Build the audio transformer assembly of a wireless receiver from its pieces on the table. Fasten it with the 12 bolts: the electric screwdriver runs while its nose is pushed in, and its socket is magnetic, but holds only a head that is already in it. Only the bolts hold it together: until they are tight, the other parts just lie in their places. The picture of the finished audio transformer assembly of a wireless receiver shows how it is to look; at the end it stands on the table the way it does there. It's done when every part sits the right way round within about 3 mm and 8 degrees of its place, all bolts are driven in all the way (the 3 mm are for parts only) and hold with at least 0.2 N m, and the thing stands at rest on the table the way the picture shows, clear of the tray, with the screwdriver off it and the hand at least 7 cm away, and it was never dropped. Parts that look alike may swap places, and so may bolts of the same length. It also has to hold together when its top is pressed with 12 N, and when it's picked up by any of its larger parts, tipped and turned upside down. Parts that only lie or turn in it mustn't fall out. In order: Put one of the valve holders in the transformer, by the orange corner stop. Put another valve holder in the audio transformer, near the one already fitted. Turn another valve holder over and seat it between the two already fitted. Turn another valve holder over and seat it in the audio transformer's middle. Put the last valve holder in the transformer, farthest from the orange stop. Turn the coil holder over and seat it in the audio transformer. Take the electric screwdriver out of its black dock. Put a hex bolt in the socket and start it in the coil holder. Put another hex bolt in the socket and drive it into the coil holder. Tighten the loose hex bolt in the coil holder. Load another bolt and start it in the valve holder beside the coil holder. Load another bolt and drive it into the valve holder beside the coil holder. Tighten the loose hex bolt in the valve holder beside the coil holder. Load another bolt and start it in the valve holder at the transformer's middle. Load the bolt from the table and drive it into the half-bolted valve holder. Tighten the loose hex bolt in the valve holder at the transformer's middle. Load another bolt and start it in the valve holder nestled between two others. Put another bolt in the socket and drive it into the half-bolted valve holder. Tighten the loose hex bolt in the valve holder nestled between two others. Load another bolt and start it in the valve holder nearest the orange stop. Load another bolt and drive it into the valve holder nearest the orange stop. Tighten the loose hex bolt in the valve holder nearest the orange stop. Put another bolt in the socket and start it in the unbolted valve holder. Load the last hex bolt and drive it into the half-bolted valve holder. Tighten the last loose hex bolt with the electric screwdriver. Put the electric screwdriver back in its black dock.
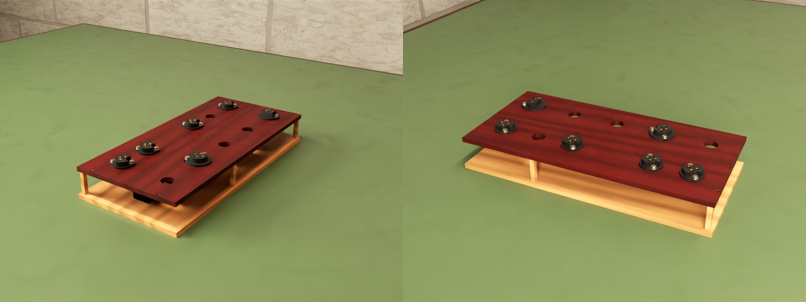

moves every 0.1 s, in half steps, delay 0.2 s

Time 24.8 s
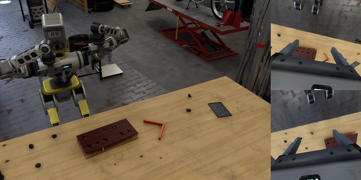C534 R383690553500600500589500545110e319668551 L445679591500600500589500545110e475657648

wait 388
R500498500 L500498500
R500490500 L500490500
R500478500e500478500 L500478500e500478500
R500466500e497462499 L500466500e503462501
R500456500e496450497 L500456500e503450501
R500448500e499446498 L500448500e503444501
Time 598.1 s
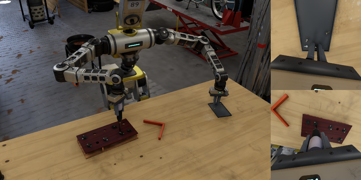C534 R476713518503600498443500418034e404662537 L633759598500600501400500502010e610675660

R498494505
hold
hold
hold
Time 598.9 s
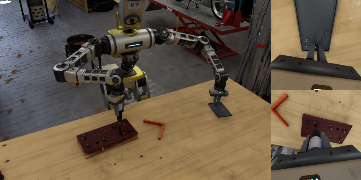C534 R476714518502600498443500418034e404662537 L633759598500600501400500502010e610675660

hold
hold
hold
hold
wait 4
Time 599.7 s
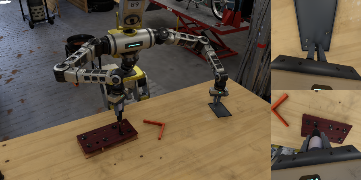C534 R476714518502600498443500418034e404662537 L633759598500600501400500502010e610675660

R496488506
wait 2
R499490507
hold
R496494506
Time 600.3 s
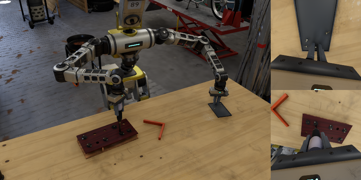C534 R476713518502600498443500418034e404662537 L633759598500600501400500502010e610675660

R496498504
R496500506
R498502505
R496494506
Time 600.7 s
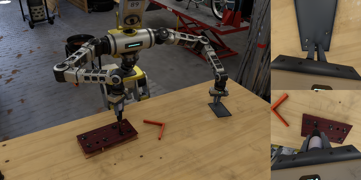C534 R476714518503600498443500418034e404662537 L633759598500600501400500502010e610675660

hold
hold
hold
hold
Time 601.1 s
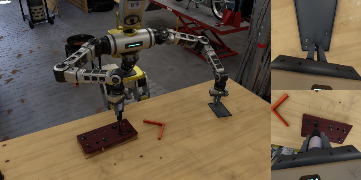C534 R476714518503600498443500418034e404662537 L633759598500600501400500502010e610675660

hold
hold
hold
hold
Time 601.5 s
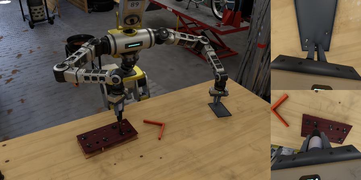C534 R476714518503600498443500418034e404662537 L633759598500600501400500502010e610675660

hold
hold
hold
hold
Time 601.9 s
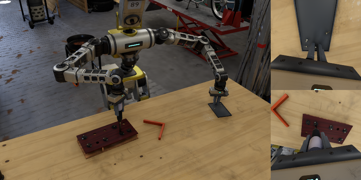C534 R476714518503600498443500418034e404662537 L633759598500600501400500502010e610675660

hold
hold
hold
hold
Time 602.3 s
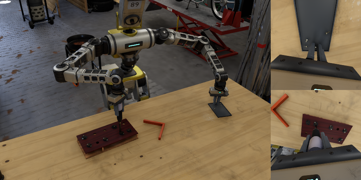C534 R476714518503600498443500418034e404662537 L633759598500600501400500502010e610675660

hold
hold
hold
hold
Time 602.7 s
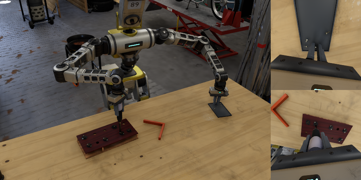C534 R476714518503600498443500418034e404662537 L633759598500600501400500502010e610675660

hold
hold
hold
hold
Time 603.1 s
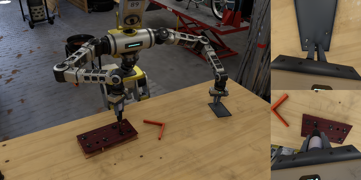C534 R476714518503600498443500418034e404662537 L633759598500600501400500502010e610675660

hold
hold
hold
hold
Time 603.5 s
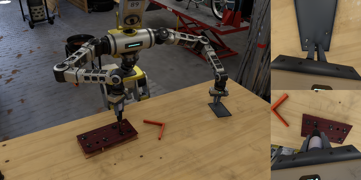C534 R476714518503600498443500418034e404662537 L633759598500600501400500502010e610675660

hold
hold
hold
hold
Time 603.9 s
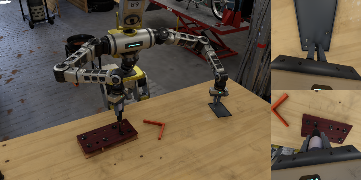C534 R476714518503600498443500418034e404662537 L633759598500600501400500502010e610675660

hold
L497496504500500500496
hold
hold
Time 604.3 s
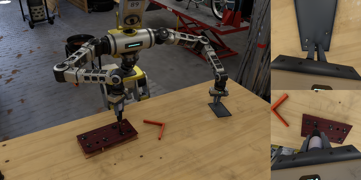C534 R476714518503600498443500418034e404662537 L633759598500600501400500502008e610675660

R496492506 L500494500
R496490506 L501494493
R498488505 L501492488497500499500
L501494488
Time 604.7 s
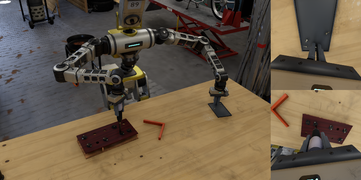C534 R476714518503600498443500418034e404662537 L633759597500600501400500502006e610675660

L501494493
R496492506
R496496506 L497494504499500498504
R498502505 L497494504
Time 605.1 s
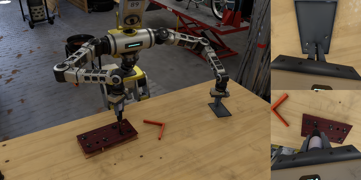C534 R476714518502600498443500418034e404662537 L633759595500600501400500501006e610676658

R498506505
R498508505 L497492504
R496506506 L496488506
R496506506 L498480510
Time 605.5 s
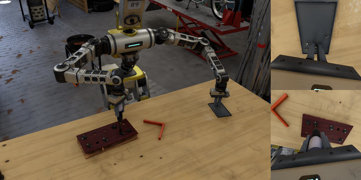C534 R476715518503600498443500418034e405663537 L633759594500600501400500501010e610676657

L499476516
L499480521
L498486519
R496502506
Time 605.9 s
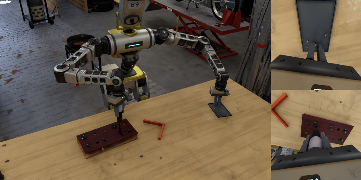C534 R476716518502600498443500418034e405663537 L633757596500600501400500501010e610675659

L498490505
hold
hold
hold
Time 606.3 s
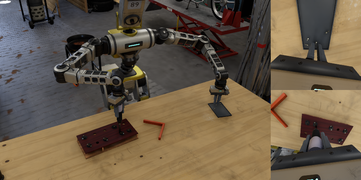C534 R476716518502600498443499418034e404663537 L633756598500600501400500501010e610674661

hold
R497502508499502503500
hold
hold
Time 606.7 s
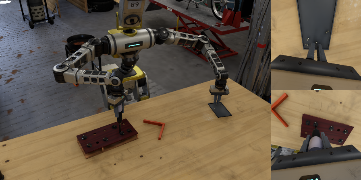C534 R476716518504600498443501418034e404663537 L633756598500600501400500501010e610674661

hold
hold
hold
R497502508
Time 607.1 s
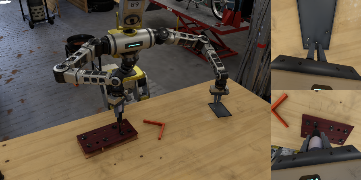C534 R476716518504600498442501418034e404663537 L633756598500600501400500501010e610674661

hold
hold
hold
hold
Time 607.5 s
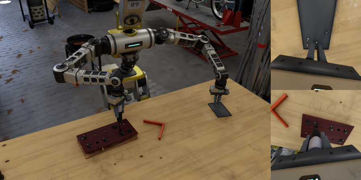C534 R476716518504600498442501418034e404663537 L633756598500600501400500501010e610674661

R497504508
hold
R496504506
hold
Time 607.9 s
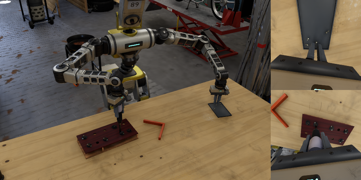C534 R476716518504600498442501418034e404663537 L633756598500600501400500501010e610674661

hold
R497504508
hold
hold
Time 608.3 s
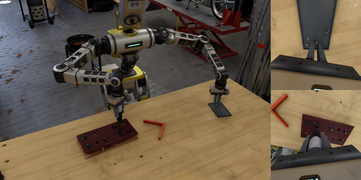C534 R476716518504600499443501418034e403663537 L633756598500600501400500501010e610674661

hold
R496506506
hold
hold
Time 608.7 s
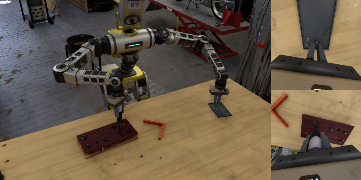C534 R476716518504600498442501418034e404663537 L633756598500600501400500501010e610674661

R497506508
hold
hold
hold
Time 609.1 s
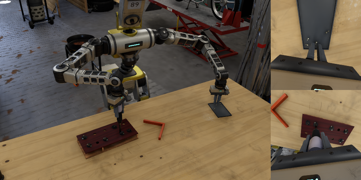C534 R476716518504600498442501418034e404663537 L633756598500600501400500501010e610674661

hold
hold
hold
hold
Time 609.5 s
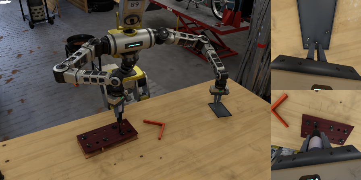C534 R476716518504600498442501418034e404663537 L633756598500600501400500501010e610674661

R497502508
R497494508499496503500
R496488506499494503500
R496486506500490504500
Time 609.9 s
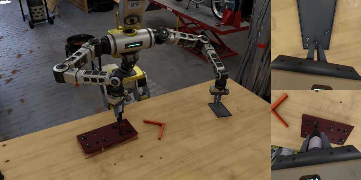C534 R476716518504600498443501418034e404663537 L633756598500600501400500501010e610674661

R499482507
R499476507498496505500
R498468505
R497462504
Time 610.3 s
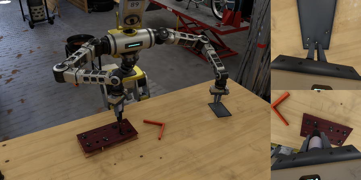C534 R476715518504600499447501415034e403663537 L633756598500600501400500501010e610674661

R504466500498502501500
R513476496498506501500
R516486492497508504500
R513492491497508504500
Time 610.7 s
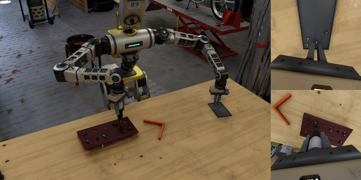C534 R477711517504600499446501416034e405662536 L633756598500600501400500501010e610674661

R506494495
R503492501
R500490504
hold
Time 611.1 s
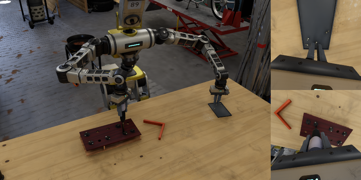C534 R481712515504600498443501418034e408662535 L633756598500600501400500501010e610674661

hold
hold
hold
hold
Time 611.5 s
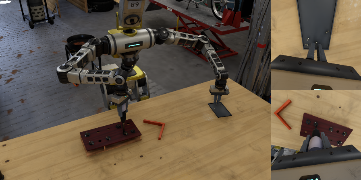C534 R481713515504600498443501418034e409663535 L633756598500600501400500501010e610674661

hold
hold
hold
hold
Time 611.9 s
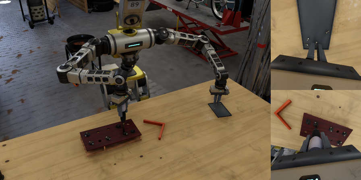C534 R481713515504600498443501418034e409663535 L633756598500600501400500501010e610674661

hold
hold
hold
hold
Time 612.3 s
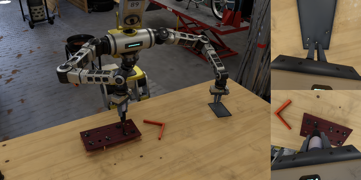C534 R481713515504600498443501418034e409663535 L633756598500600501400500501010e610674661

hold
hold
hold
hold
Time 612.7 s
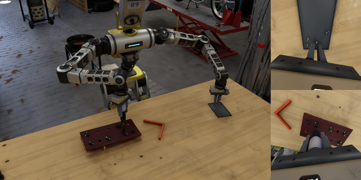C534 R481713515504600498443501418034e409663535 L633756598500600501400500501010e610674661

hold
hold
hold
hold
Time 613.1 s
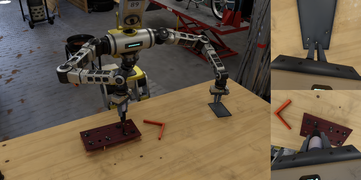C534 R481713515504600498443501418034e409663535 L633756598500600501400500501010e610674661

hold
hold
hold
hold
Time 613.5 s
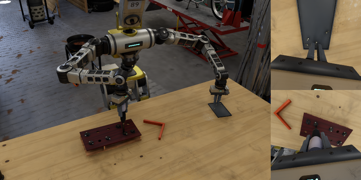C534 R481713515503600498443501418034e409663535 L633756598500600501400500501010e610674661

hold
hold
hold
hold
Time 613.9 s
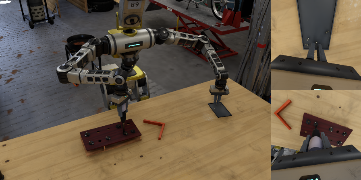C534 R481713515504600498443501418034e409663535 L633756598500600501400500501010e610674661

hold
hold
hold
hold
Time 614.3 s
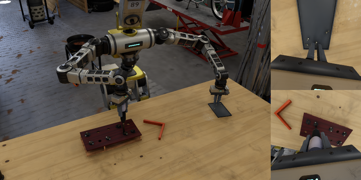C534 R481713515504600498443501418034e409663535 L633756598500600501400500501010e610674661

hold
hold
hold
hold
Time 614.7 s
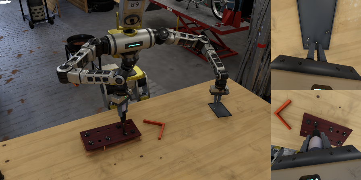C534 R481713515504600498443501418034e409663535 L633756598500600501400500501010e610674661

hold
hold
hold
hold
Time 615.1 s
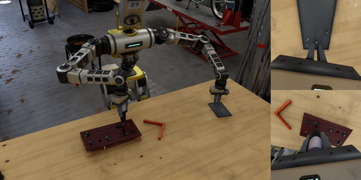C534 R481713515504600498443501418034e409663535 L633756598500600501400500501010e610674661

hold
hold
hold
hold
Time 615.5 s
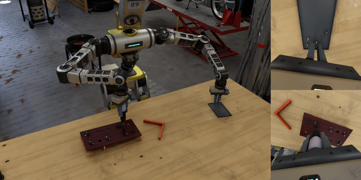C534 R481713515504600498443501418034e409663535 L633756598500600501400500501010e610674661

hold
hold
hold
hold
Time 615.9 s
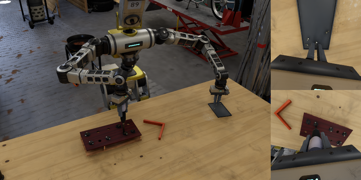C534 R481713515504600498443501418034e409663535 L633756598500600501400500501010e610674661

hold
hold
hold
hold
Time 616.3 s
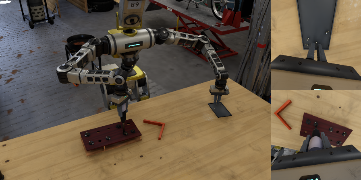C534 R481713515504600498443501418034e409663535 L633756598500600501400500501010e610674661

hold
hold
hold
hold
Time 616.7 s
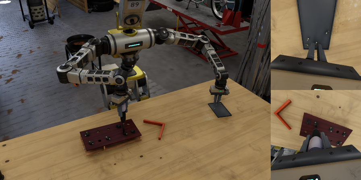C534 R481713515504600498443501418034e409663535 L633756598500600501400500501010e610674661

hold
hold
hold
hold
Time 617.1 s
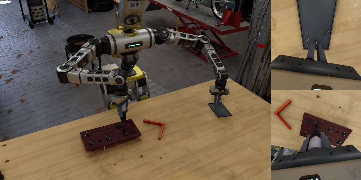C534 R481713515504600498443501418034e409663535 L633756598500600501400500501010e610674661

hold
hold
hold
hold
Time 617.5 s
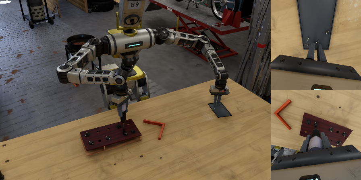C534 R481713515504600498443501418034e409663535 L633756598500600501400500501010e610674661

hold
hold
hold
hold
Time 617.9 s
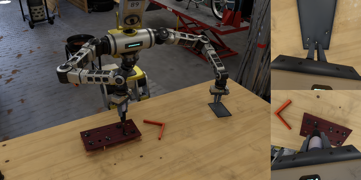C534 R481713515504600498443501418034e409663535 L633756598500600501400500501010e610674661

hold
hold
hold
hold
